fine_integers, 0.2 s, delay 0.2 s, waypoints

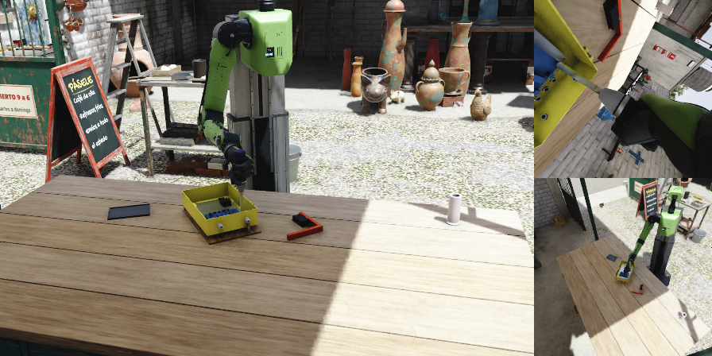R 617 -332 958, 74 -66 -13, 65 75 -13, 0, tips 36 64 103, 20 35 73, 5 35 72, -9 30 67. Base. Camera 2179 -751 1590, -88 30 -37, 33 94 -3
61688,-33155,95755,5218,16683,-6373,0,3595,6383,10287,1959,3518,7279,548,3468,7161,-882,2962,6674,0,0,0

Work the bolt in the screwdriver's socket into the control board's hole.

61565,-33028,95823,5235,16738,-6360,0,3389,7408,9597,2086,4461,5128,603,4369,5115,-994,4279,5200,-1,0,0
